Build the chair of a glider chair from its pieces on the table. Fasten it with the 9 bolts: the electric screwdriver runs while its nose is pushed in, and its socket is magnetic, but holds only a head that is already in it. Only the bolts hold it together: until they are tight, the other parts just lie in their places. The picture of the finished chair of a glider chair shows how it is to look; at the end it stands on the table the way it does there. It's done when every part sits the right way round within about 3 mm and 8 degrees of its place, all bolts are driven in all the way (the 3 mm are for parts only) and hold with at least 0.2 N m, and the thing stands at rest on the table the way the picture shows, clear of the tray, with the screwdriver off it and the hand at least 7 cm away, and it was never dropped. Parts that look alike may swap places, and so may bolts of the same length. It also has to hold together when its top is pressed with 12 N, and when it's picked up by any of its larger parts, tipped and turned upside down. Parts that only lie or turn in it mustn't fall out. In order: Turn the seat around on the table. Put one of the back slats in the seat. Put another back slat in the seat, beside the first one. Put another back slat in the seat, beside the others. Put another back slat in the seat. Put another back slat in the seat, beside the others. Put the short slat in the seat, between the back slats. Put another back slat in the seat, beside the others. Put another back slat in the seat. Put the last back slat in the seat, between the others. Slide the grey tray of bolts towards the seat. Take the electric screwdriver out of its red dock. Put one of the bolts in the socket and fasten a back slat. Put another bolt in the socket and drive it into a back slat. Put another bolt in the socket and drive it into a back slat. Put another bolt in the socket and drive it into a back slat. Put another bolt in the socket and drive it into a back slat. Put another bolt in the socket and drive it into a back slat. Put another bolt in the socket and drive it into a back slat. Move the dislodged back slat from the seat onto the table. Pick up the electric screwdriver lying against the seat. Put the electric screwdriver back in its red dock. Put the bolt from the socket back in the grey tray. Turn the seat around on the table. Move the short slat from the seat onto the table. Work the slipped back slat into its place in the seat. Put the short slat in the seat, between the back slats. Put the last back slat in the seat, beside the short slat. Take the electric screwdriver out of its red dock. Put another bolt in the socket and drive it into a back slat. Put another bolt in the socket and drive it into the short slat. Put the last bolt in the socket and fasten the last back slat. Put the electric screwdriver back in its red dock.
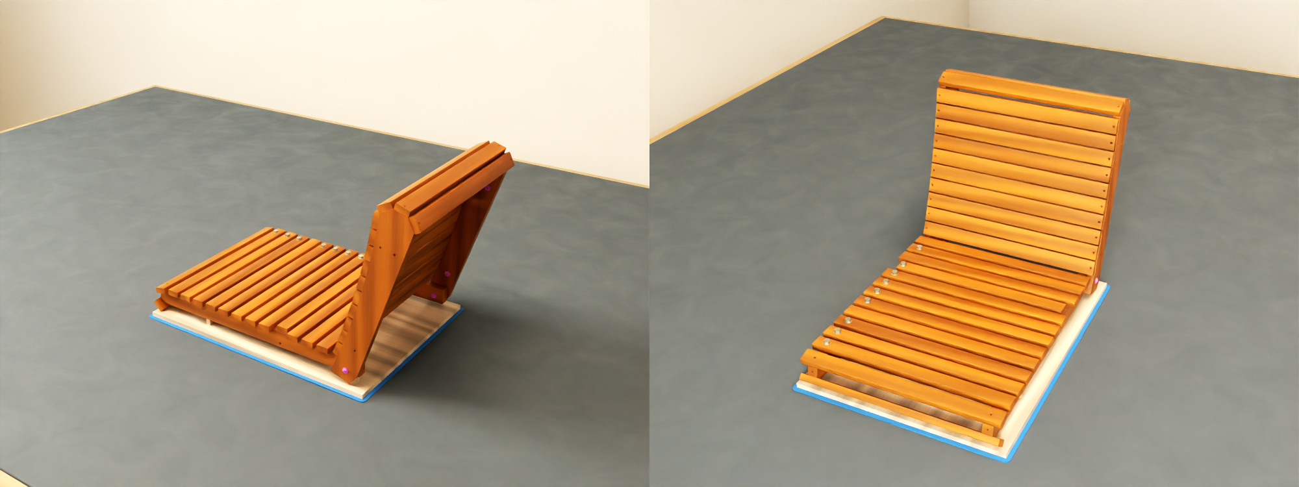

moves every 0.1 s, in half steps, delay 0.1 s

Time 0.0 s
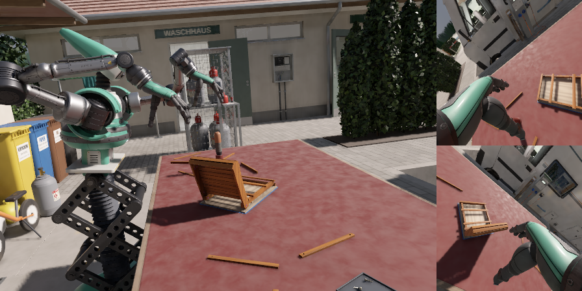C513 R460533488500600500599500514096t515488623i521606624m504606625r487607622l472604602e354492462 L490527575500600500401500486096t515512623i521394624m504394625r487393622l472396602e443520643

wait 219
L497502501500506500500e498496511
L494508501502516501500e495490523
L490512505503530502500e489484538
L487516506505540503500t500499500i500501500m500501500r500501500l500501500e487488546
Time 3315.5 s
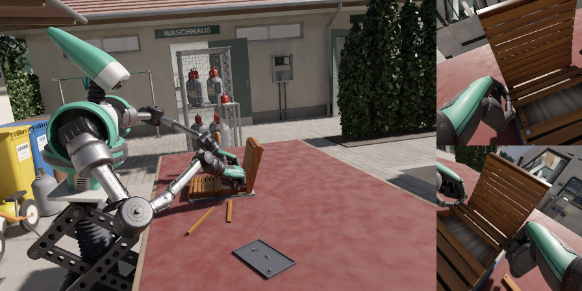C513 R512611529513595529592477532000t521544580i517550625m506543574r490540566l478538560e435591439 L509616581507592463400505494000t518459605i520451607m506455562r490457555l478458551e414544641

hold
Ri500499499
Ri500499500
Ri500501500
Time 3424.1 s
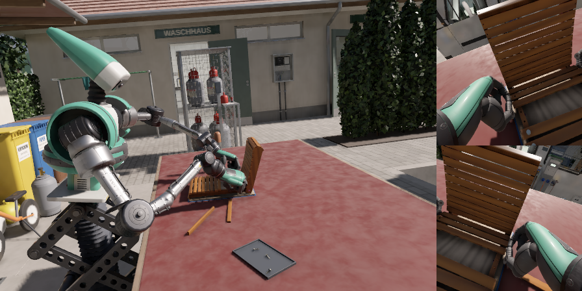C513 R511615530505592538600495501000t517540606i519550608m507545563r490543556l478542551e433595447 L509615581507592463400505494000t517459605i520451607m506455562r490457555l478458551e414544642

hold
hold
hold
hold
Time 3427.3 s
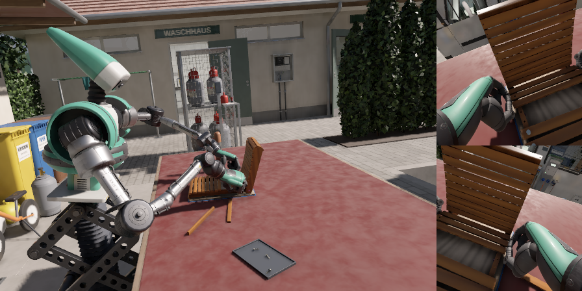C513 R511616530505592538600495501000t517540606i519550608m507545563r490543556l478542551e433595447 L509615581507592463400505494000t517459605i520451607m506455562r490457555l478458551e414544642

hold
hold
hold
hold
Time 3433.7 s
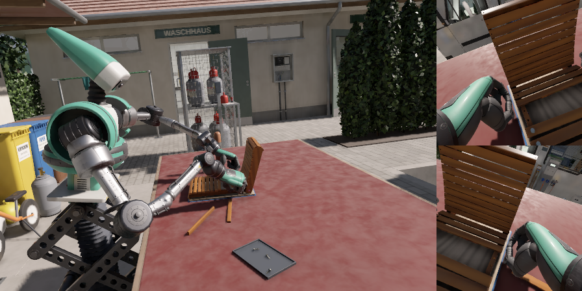C513 R511615528505592538600495501000t518541606i520549607m507545563r490543556l478542551e432595445 L509615583507592463400505494000t517458605i520451607m506455562r490457555l478458551e413544642

hold
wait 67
R497490498 L494490501
R490476493 L489476502
R485460483498496499500e504488479 L481460492
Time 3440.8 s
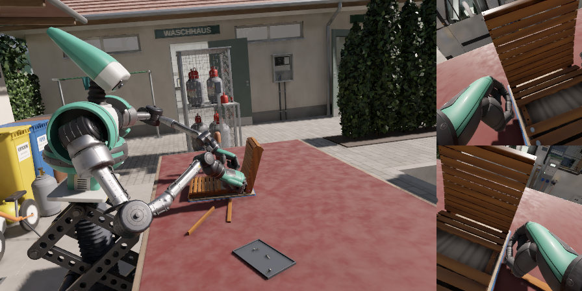C513 R511614528505592538600495501000t518541606i520549607m507545563r490543556l478542551e432595445 L509614583507592463400505494000t517458605i520451607m506455562r490457555l478458551e413543642

R479448470494490498500 L473450472
R482448447489478495500 L471454443501502503500t501498499i500501499m500500501r500500501l500500501
R484456425484464495500 L474468416499504504500t501504501i499494501m500501505r500501505l500501504e523494491
R489466407477454495500 L476482398t500509502i498488501m500501510r500503509l501503506
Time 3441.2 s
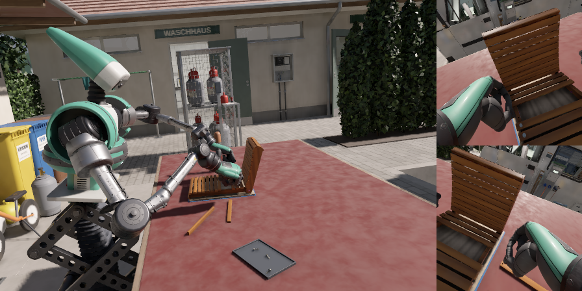C513 R507605520504594533599492511000t518541606i520549607m507545563r490543556l478542551e433591438 L503605576507593463400505494000t517459605i520451607m506455563r490457556l478459551e410541644

R491468401476450494500 L476486394498504503500t500510501i498487501m500501509r500502508l501503506
R491468404476450494500 L477490396498504503500r500501506l500501505e551508473
R490470410478452493500 L477488404499504504500m500500502
R493474419480458494500 L479492412m500500502
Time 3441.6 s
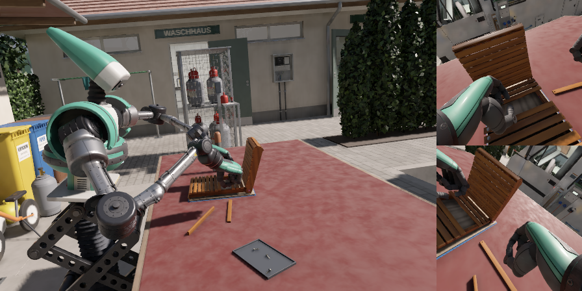C513 R505599501499598518589493544000t518541606i520549607m507545563r490543556l478542551e432580421 L499603555503592462400502497006t517468606i518437608m506457573r490460565l479461558e418542639

R495476427483462496500 L480496420499502502500l500500501
R494480439485468497500 L485510440499502502500
R493484448487472498500 L489524459
R494488458489478498500 L495532478
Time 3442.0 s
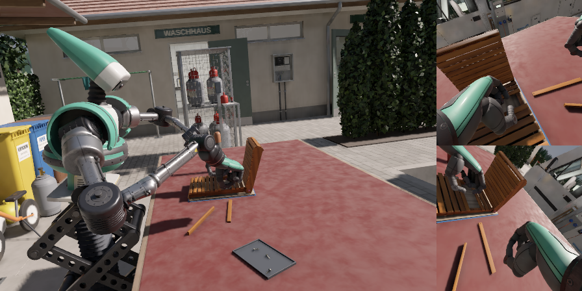C513 R504595487500600506575496566000t518541606i520549607m507545563r490543556l478542551e429569410 L495603541501592462400501498007t517469606i518437608m506457574r490459566l479461560e427545633

R498490467492484497500 L498532489e507510490
R499494480494490498500 L499524497
R498496492
hold
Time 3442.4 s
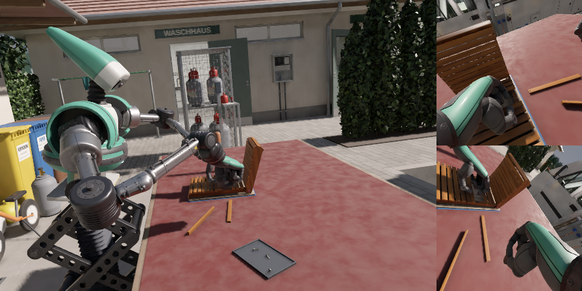C513 R503593481501600501568499573000t518541606i520549607m507545563r490543556l478542551e427564407 L495609539501592461400501498007t517469606i518437608m506457574r490459566l479461560e429547631

hold
R500500500
hold
hold
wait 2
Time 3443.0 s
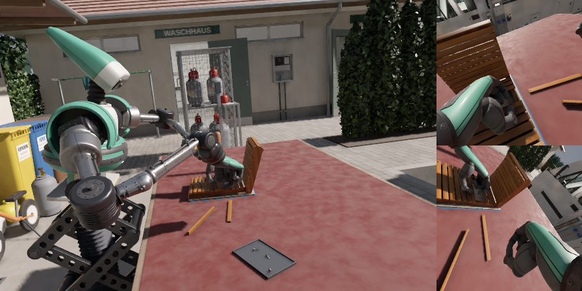C513 R503593481501600500568499573000t518541606i520549607m507545563r490543556l478542551e427564407 L495609539501592461400501498007t517469606i518437608m506457574r490459566l479461560e429547631

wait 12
L499502502
L499506502
L500510500
L500512500
L500512500
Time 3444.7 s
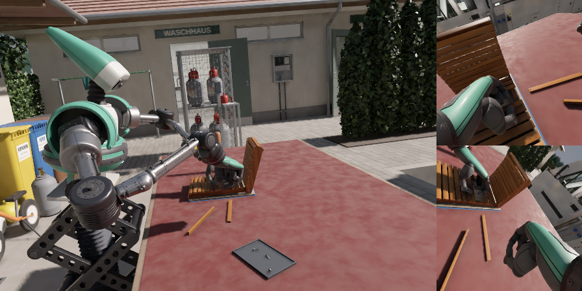C513 R503593481501600500568499573000t518541606i520549607m507545563r490543556l478542551e427564407 L495610539501592461400500498007t517469606i518437608m506457574r490459566l479461560e429548631

L500510500
hold
L498502499
L497502501
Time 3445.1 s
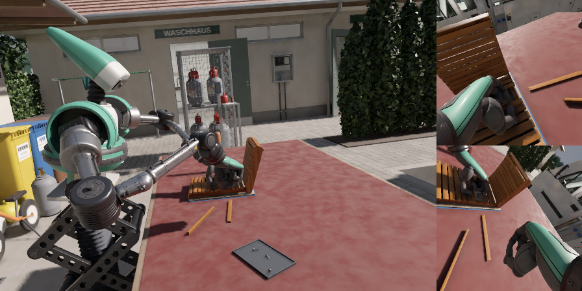C513 R503593481501600500568499573000t518541606i520549607m507545563r490543556l478542551e427564407 L495612539501592461400501498007t517469606i518437608m506457574r490459566l479461560e429549630

L499504502
L500504500
L500504500
hold
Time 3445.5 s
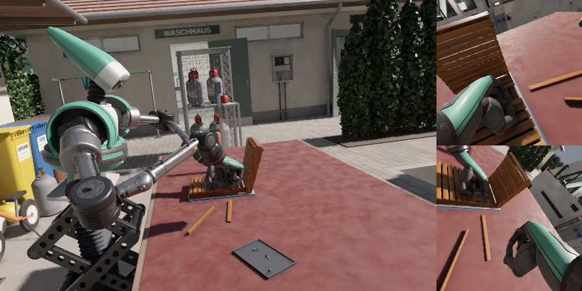C513 R503593481501600500568499573000t518541606i520549607m507545563r490543556l478542551e427564407 L495613539501592461400501498007t517469606i518437608m506457574r490459566l479461560e429549630

L500500500
Lt500501500
L500498500
hold
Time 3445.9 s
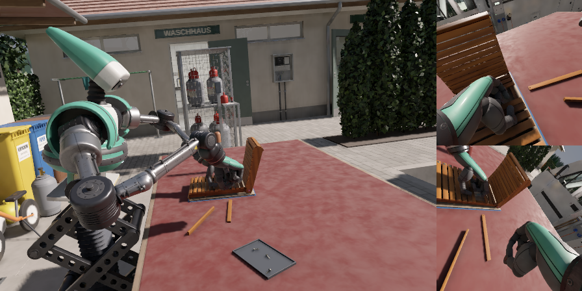C513 R503593481501600500568499573000t518541606i520549607m507545563r490543556l478542551e427564407 L495613539501592461400500498008t518469606i518437608m506457574r490459566l479461560e429549630

hold
hold
hold
L499502502
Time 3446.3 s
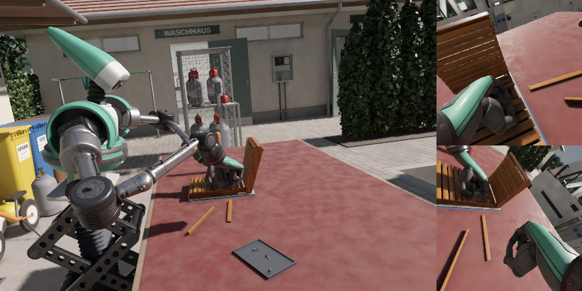C513 R503593481501600500568499573000t518541606i520549607m507545563r490543556l478542551e427564407 L495613539501592461400501498008t518469606i518437608m506457574r490459566l479461560e429549630

Lt500497500i500503500
Lt500495500i501505500
hold
Li501505500
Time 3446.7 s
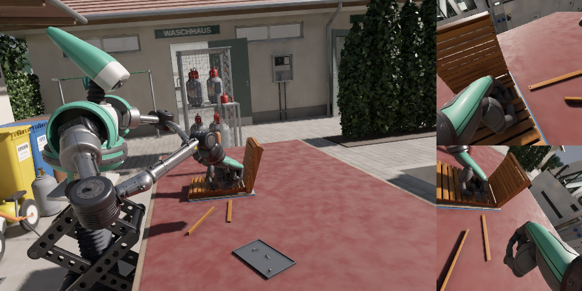C513 R503593481501600500568499573000t518541606i520549607m507545563r490543556l478542551e427564407 L494613539501592461400501498004t518467606i518440608m506457574r490459566l479461560e429549631

Lt500502500i500505500
Lt500503500i500505500
Lt500499499i500502499
Lt500494498i501504497m500500498r500500498l500500498
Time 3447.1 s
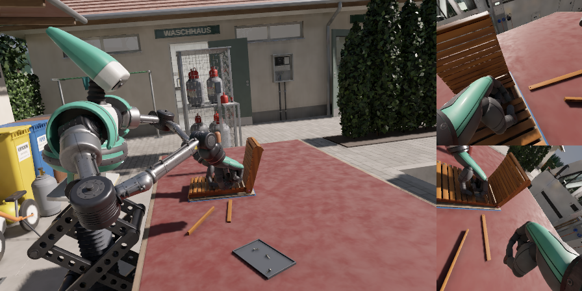C513 R503593481501600500568499573000t518541606i520549607m507545563r490543556l478542551e427564407 L495613539501592461400501498003t518468606i518444609m506457574r490459566l479461560e429549631

Lt500490496i501506495m500500497r500500497
Li502508495m500500497l501500497
Lt500490495i502510494m500500497r500500497l501499497
Lm500500497r500500497
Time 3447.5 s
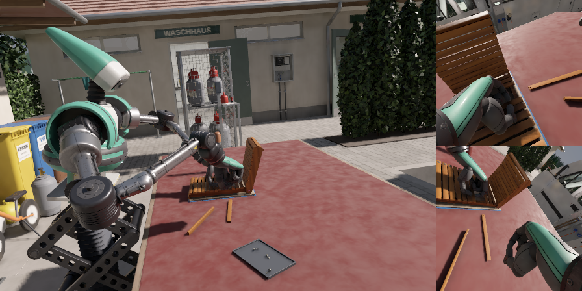C513 R503593481501600500568499573000t518541606i520549607m507545563r490543556l478542551e427564407 L494613539501592461400500498002t518466606i519443608m506456571r490459563l479461557e429549631

Lm500500497l500500498
Lt500490496m500500497r500500497l500500498
Lm500500497l500500498
Lm500500497r500499497l500500498
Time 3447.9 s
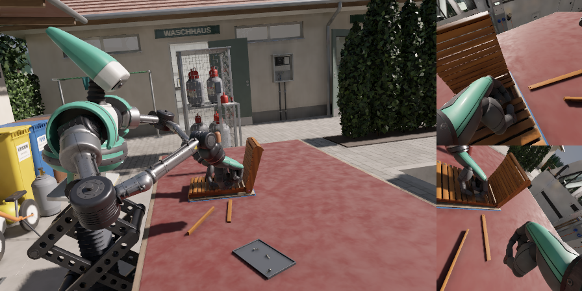C513 R503593481501600500568499573000t518541606i520549607m507545563r490543556l478542551e427564407 L494613539501592461400501498002t518466606i518443608m506456568r490459560l479460554e429549631

Lm500500497r500499497l500499498
Lm500500497
Lm500499498r500499498l500499499
Ll500499499
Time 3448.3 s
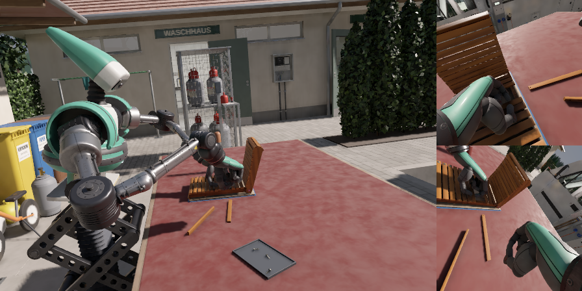C513 R503593481501600500568499573000t518541606i520549607m507545563r490543556l478542551e427564407 L494613539501592461400500498002t518466606i518443609m506456564r490459557l479459552e429549631

L503502499m500499499r500499499
Lr500499499
hold
hold
